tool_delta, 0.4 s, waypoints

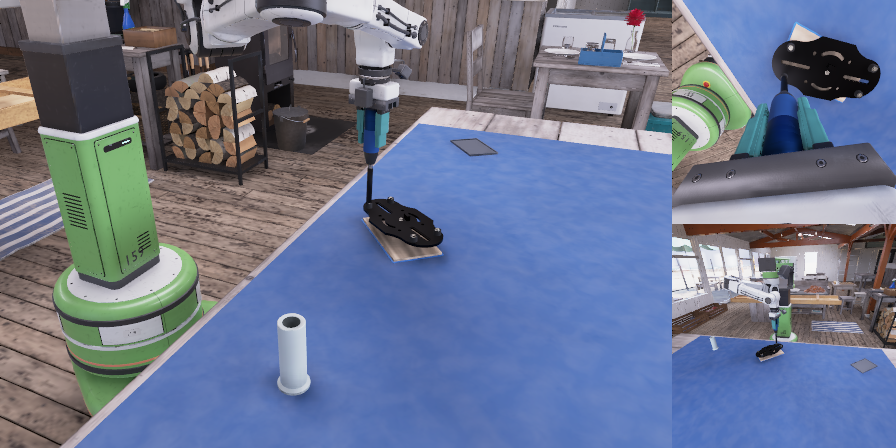R 79 354 1091, 0 100 0, 78 0 -63, 34. Base. Camera 557, 0 46 89, 100 0 0

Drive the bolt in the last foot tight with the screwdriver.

R500500504500500500466
